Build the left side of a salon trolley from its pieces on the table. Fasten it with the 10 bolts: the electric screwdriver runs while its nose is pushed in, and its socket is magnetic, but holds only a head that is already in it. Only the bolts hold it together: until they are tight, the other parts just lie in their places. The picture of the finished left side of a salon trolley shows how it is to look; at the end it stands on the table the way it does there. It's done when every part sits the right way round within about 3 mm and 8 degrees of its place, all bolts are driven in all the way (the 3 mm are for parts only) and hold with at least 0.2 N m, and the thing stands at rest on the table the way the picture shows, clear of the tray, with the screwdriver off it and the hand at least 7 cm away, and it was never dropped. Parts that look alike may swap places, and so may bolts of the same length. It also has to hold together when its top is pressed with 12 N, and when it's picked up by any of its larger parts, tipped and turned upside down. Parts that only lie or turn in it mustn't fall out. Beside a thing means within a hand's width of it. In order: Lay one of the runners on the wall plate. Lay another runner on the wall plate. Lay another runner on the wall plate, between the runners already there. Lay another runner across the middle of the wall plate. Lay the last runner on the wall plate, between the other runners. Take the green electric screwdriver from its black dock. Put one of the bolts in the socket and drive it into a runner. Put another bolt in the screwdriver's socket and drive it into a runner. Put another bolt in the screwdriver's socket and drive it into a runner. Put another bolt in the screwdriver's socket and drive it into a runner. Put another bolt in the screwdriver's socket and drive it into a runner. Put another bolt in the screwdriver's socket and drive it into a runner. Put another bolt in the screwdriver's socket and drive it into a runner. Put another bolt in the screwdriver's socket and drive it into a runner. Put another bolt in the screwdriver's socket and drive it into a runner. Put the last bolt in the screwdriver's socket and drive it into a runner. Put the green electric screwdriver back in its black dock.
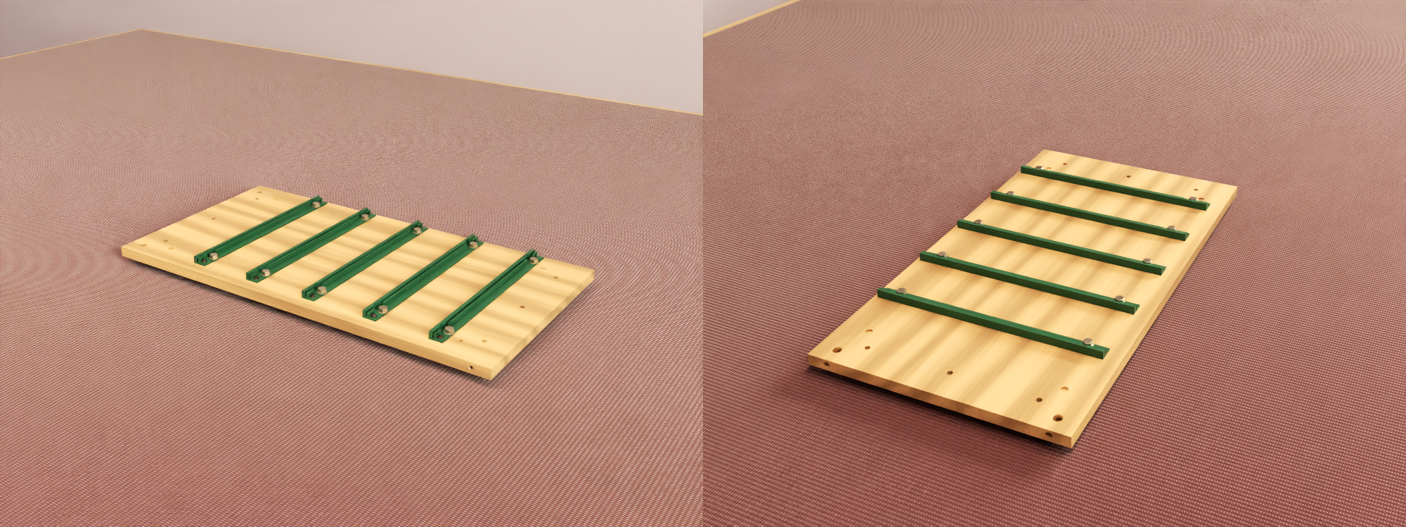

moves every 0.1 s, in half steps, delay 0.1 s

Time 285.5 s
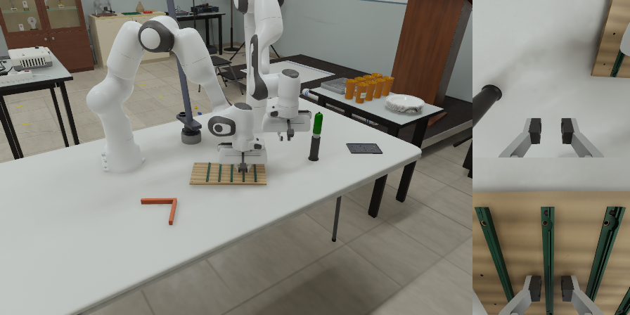C530 R509694559501600499400501501022e435557570 L554668581500600499400499492022e526536658

L500446487502450499500
L498442489502446499500
R500492500 L496442490500446500500e419514522
R500476503 L498444491501446502500
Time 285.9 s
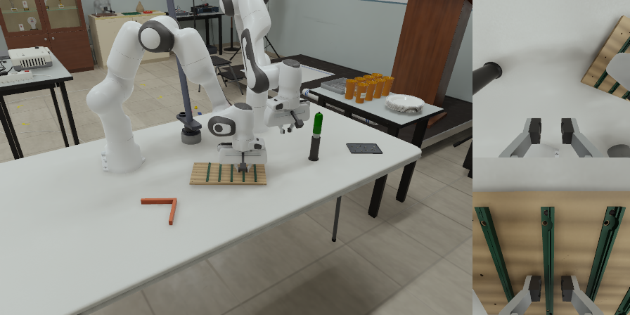C530 R509694559501600499400501501022e435557570 L554657579500600500410500457022e510537662

R501460502 L500438494497454503500
R501452502 L507426502490464506500
R500454500 L515418505479466513500e451516548
R500462500 L526416506474460519540
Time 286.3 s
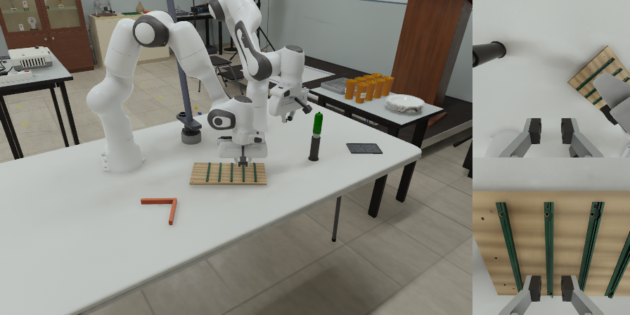C530 R509686559501600498400501501022e431553570 L555643578497600494428494431022e497540669

R500476500 L539422506471454525540
L549430508471454528540e494502521
L557442514474454531535
L566452522475456532500
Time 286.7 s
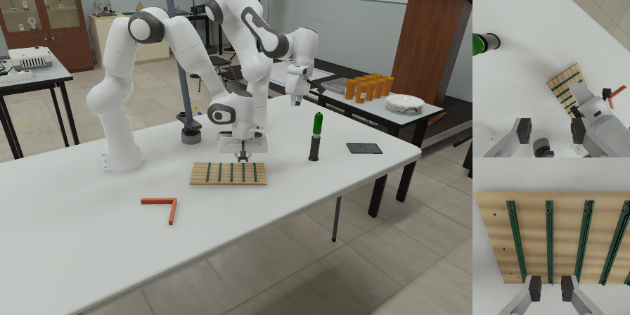C530 R509682559501600498400501501022e427550571 L563627580485594470457467416050e492542676

L574466531476458537500e527488495
L575480538476458539500
L573494545477460541500
L570504550480462544500
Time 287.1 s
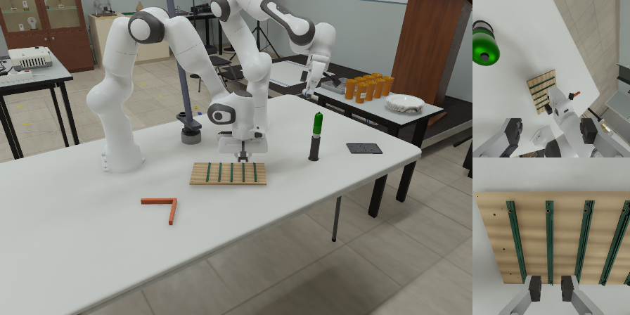C530 R509682559501600499400501501022e427550571 L576621585475584451491448415064e496540676

L566514554481464545500
L558524555482466547500
L547540552482470550500
L538556547484472551500
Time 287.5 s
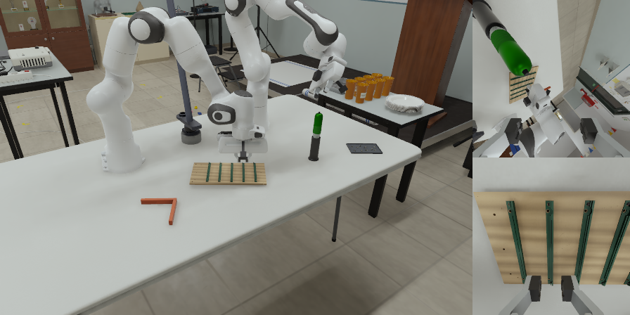C530 R509682559501600499400501501022e427550571 L591624598466563430536441428064e509536675

L530566540483476554500
L524566534485478556500
L519570528486480557500
L515574524486482557500
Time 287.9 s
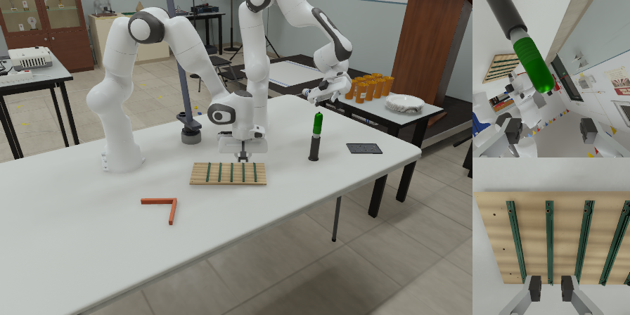C530 R509682559501600499400501501022e427550571 L597637606459539418569455444064e532533673

L511580522486486557500
L509580519486490557500
L504574510488494553500e634562508
L498564501490496546500
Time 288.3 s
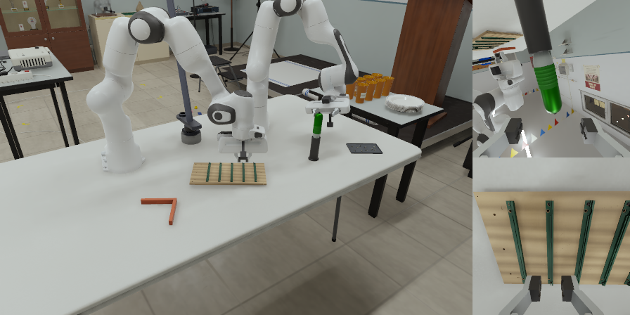C530 R509682559501600499400501501022e427550571 L599654610456513411587483454064e562541672

L492544488492498533500
L488526476496500520500
L489510478
hold
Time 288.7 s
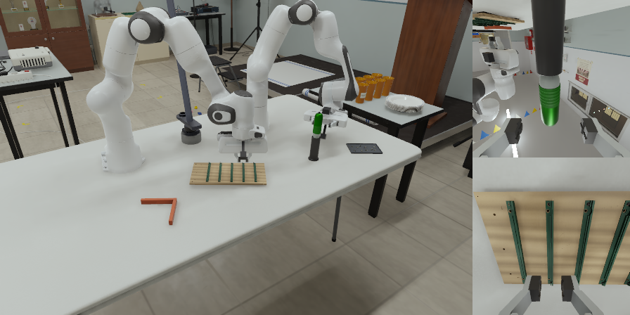C530 R509682559501600499400501501022e427550571 L597662607455500411589500455064e579551672

L499500498
hold
hold
L500500500
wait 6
L494500490
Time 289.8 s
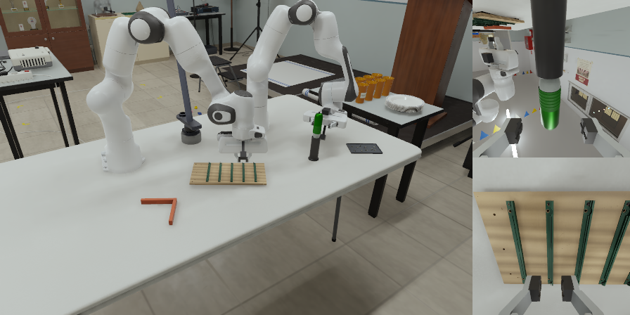C530 R509682559501600499400501501022e427550571 L597662606455500411589500455064e579551672

L486502475
L477502461
L474502454
L475500456
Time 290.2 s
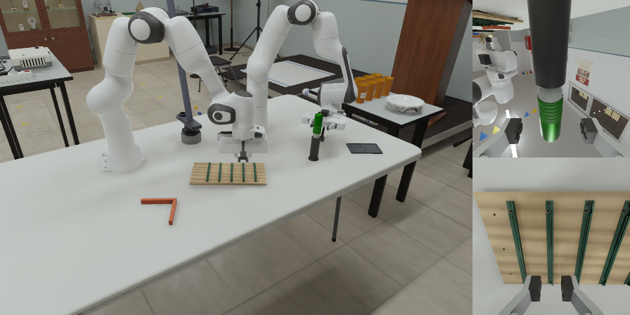C530 R509682559501600499400501501022e427550571 L595662602455500411589500455064e579551670

L481500463
L486500472
L489500478
L491500484
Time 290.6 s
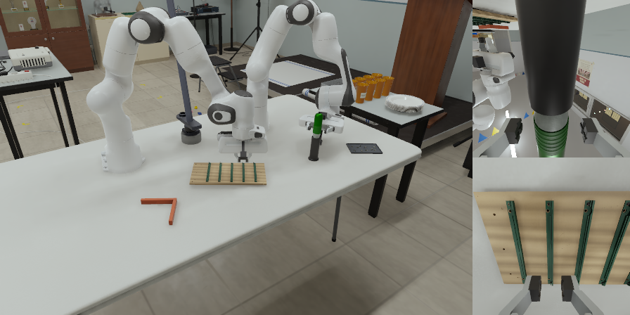C530 R509682559501600499400501501022e427550571 L590662593455500411589500455064e578551666

L495500491
L496500495
hold
hold
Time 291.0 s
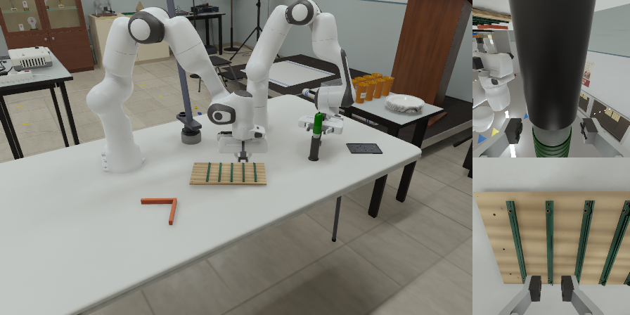C530 R509682559501600499400501501022e427550571 L589662591455500411589500455064e578551665

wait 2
Le496500493
L500500500500500500460
L502500499500500500460
L502500499500498500460
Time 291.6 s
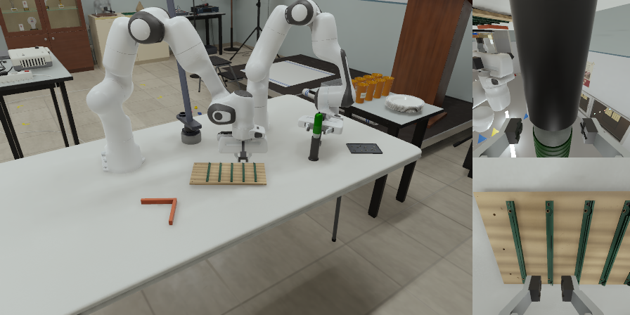C530 R509682559501600499400501501022e427550571 L589662591455500411589500455064e577551664

L500500500500500500460
L500500500500500500464
hold
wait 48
R500488500 L498492501
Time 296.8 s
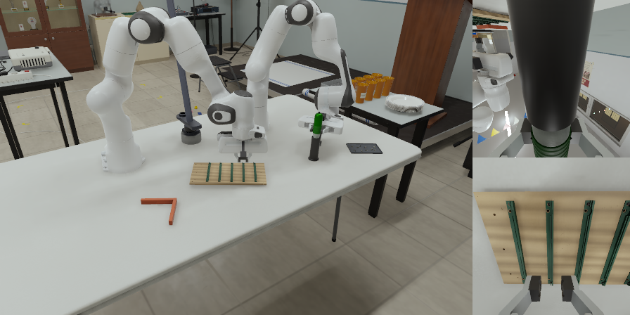C530 R509682559501600499400501501022e427550571 L589662591456500410590500456036e577551664

R500466500 L497478500
R509440498 L496456498
R520422496501502502500 L497434497
R533412495501504502540 L500420497
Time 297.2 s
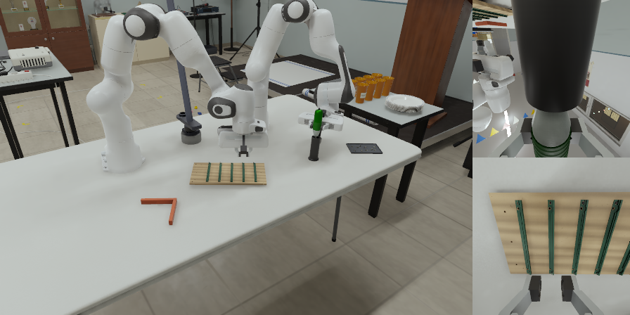C530 R510674559501600499400501501022e423547571 L588657591456500410590500456036e573548665

R540408494500504500540 L502416499
R544410493500504500540 L502414499
R549410495500504500537 L500414497
R554410495 L491424489500502500500
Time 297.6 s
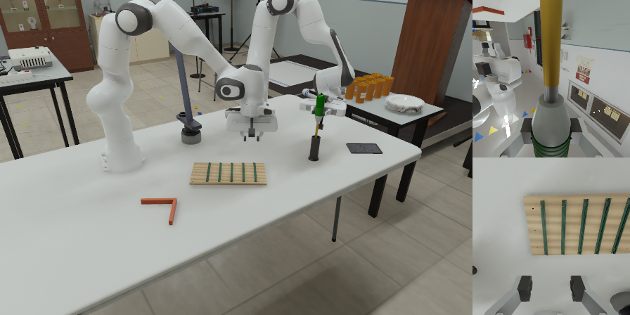C530 R518655558501600499400501504049e418543572 L589639590456500410590500456036e557539668

R559410494500502500500 L472438477498504501500
R557412493501504502500 L455462457497506500500
R556412494 L441490440499508498500
R556410497502504499500 L434510433500508500500
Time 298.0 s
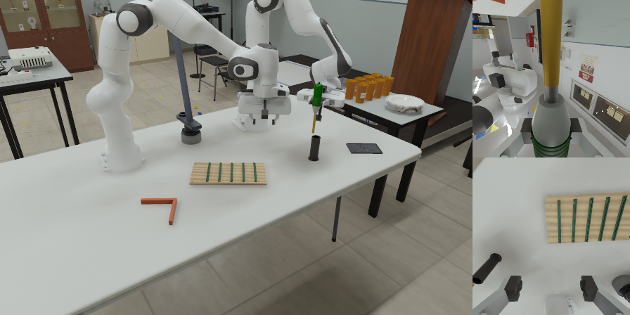C530 R528638557500600499400500506064e418544572 L583629586454500411589500454036e543535669

R556412497 L431514433500508500500
R556412494500504500500 L430516434500508500500
R556416494500504500500 L428516435500508500500
R551424495 L431516435498508501500
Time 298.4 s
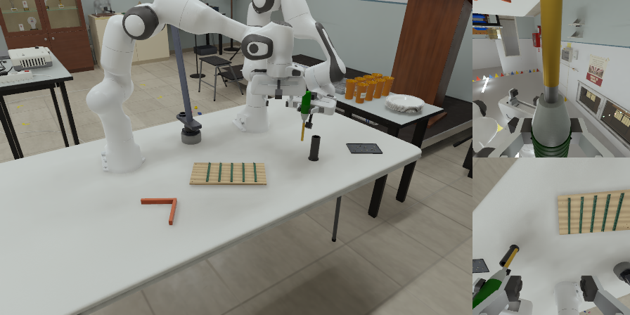C530 R541617555500600500400500509064e423547572 L567631570448500415585500448036e542535665

R544434496500502500500 L439516436498508501500
R531460497500502500500 L445516439500506500500
R520496499 L449514447500506500500
R510516499 L458510457500504500500
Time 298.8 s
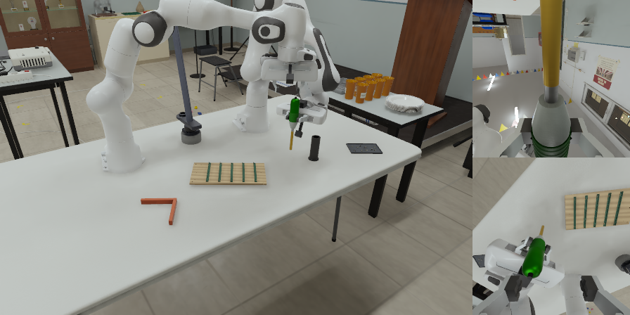C530 R549606555500600500401500511064e430552571 L554635557443499418582500443036e546537659

R504514499 L468508469500504500500
L480504480500502500500
R500500500
hold
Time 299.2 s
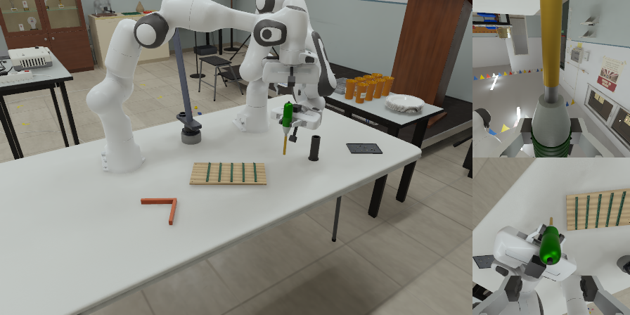C530 R550608554500600500401500511064e432553570 L549636552441498419581500441036e548539655

hold
L500500500
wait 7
R500502500
R500516500
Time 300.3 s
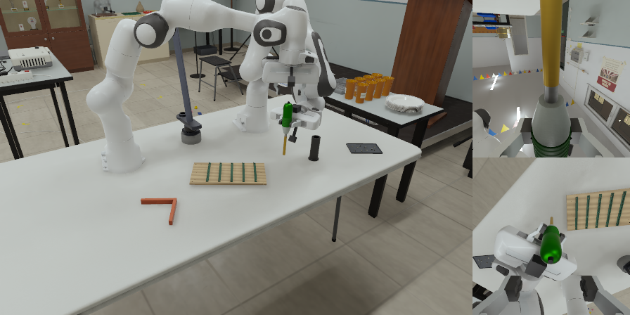C530 R550608555500600500401500511064e432553570 L548636552441498419581500441036e548539655

R500532500
R500550500
R502556499
R500552500
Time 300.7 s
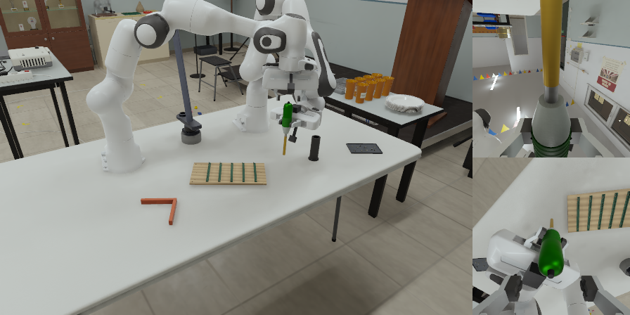C530 R550615555500600500401500511064e432553570 L548636552441498419581500441036e548539655

R500542500
R500530500
R500524500
R500516500
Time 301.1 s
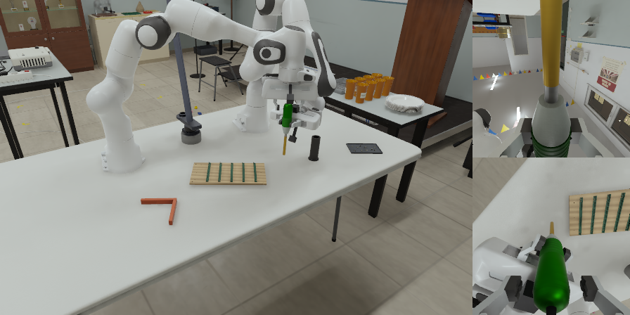C530 R550624555500600500401500511064e433554570 L548636552441498419581500441036e548539655

R500510500
R500506500
hold
hold
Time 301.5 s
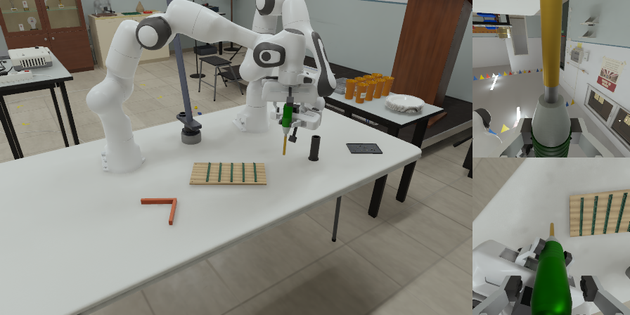C530 R550626555500600500401500511064e433555570 L548636552441498419581500441036e548539655

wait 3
R500500500500500500460
R500500500500500500460
R500500500500500500460
R500500500500500500460
R500500500500500500462
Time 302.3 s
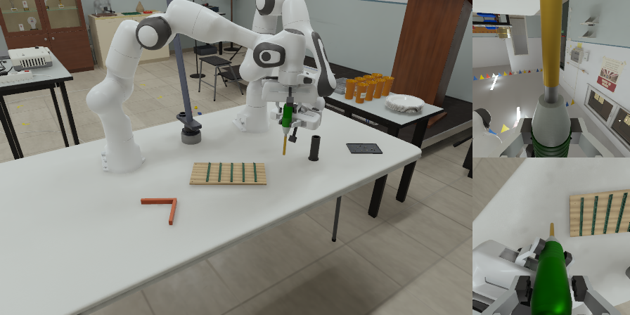C530 R550626555500600500401500511038e433555570 L548636552441498419581500441036e548539655

hold
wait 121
L500500500500500500528
hold
R500498500
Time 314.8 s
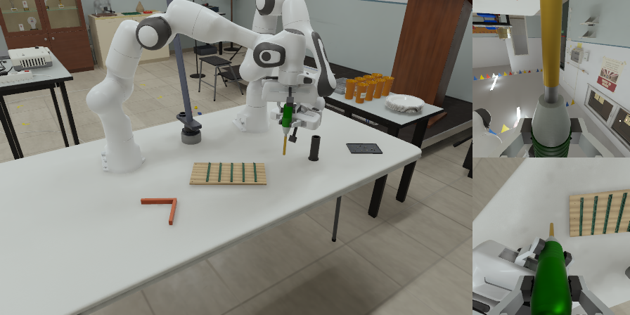C530 R550626555500600500401500511036e433555570 L548636552441498419581500441036e548539655

hold
L503500503
L509500513
L517500525
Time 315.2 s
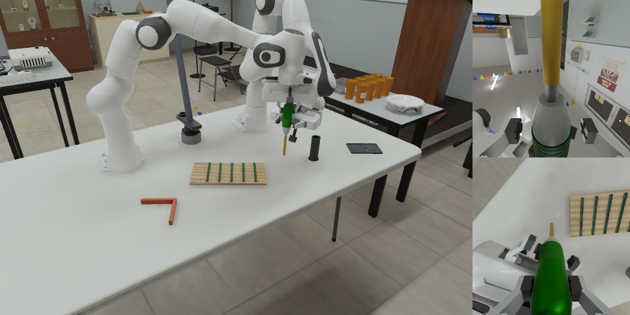C530 R550626555500600500401500511036e433555570 L548636552441498419581500441064e548539655

L526500539
L535498549
L544502557
L551508559500500497500
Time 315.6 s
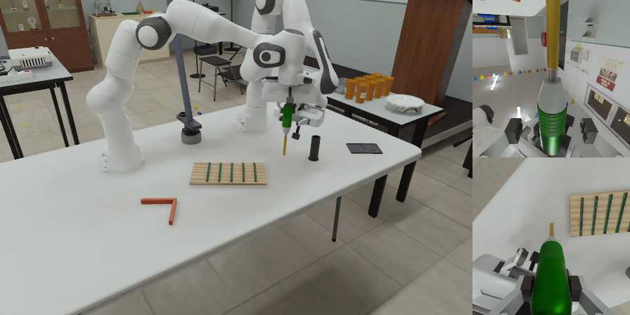C530 R550626555500600500401500511036e433555570 L554636559441499419581500441064e547538658

L564520550504502480500
L580528537507502462500
L590534525508504451500
L595540518510508444460
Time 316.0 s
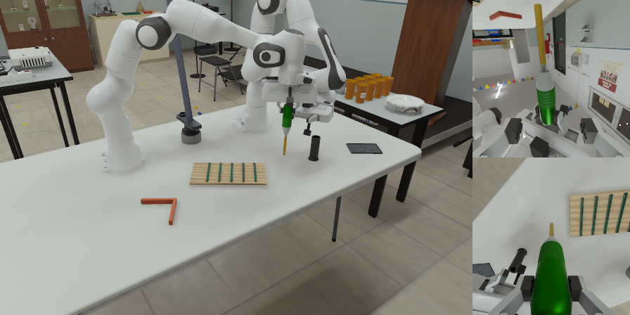C530 R550626555500600500401500511036e433555570 L567640570441508420580491441064e549537661

L598544518511512443460
L598542521513514441460
L594546530514514443467
R500498500 L592546536514518443500
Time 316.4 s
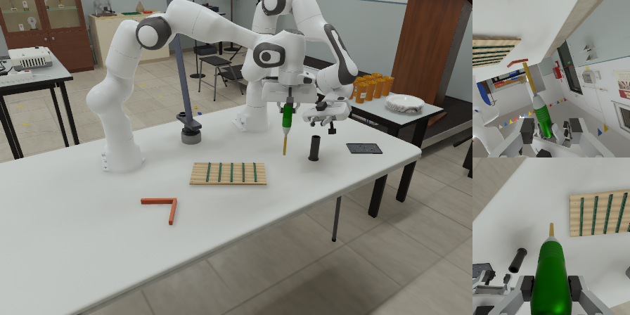C530 R550626555500600500401500511036e433555570 L587648574444537426566465433030e554539661

L590548543514520446500
L587546546515524447500
L586544547518526447500
L586542550519528449500
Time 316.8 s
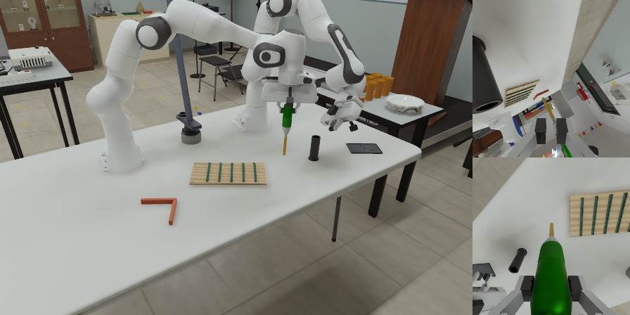C530 R550626555500600500401500511036e433555570 L605658583453563438538451422011e558541660

L585542556519530452500
L582546561522532455500
L578548565523534456500
L573550566524536458500
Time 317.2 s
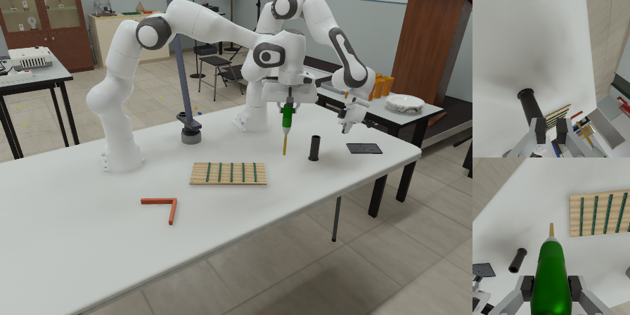C530 R550626555500600500401500511036e433555570 L621665593465581454507453412011e564544659

L569552570526538459500
L564552574527540464500
L558556574528538465500
L552558566528536468500
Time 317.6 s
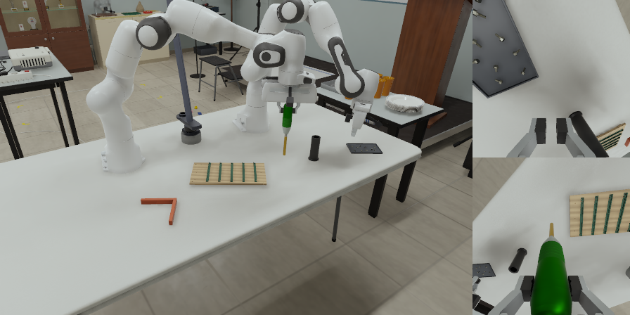C530 R550626555500600500401500511036e433555570 L637677609483596479467475409011e569547657

L539560545526532475500
L528558529520524483500
L513552512511514491500
L507540505
